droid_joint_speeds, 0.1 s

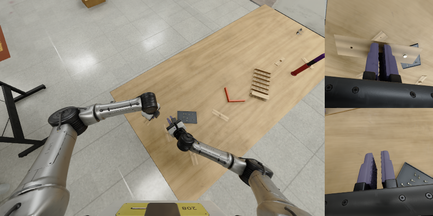R joints 13 32 -65 114 -27 -48 46, 411 -51 918, 81 38 -45, 53 -80 27, 11. L joints 57 26 -84 106 59 -89 -49, 428 60 964, 0 0 -100, 81 -59 0, 7. Torso joints 488. Base. Head 0 69. Camera 216 0 1612, 37 0 -93, 0 -100 0

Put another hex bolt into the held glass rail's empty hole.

[1.12, 0.42, -0.83, -0.31, 2.10, 0.19, -1.37, 0.86, 0.00, 0.00, 0.00, 0.00, 0.00, 0.00, 0.00, 1.00, 0.000, 0.000, 0.000, 0.00, 0.00, 0.00]
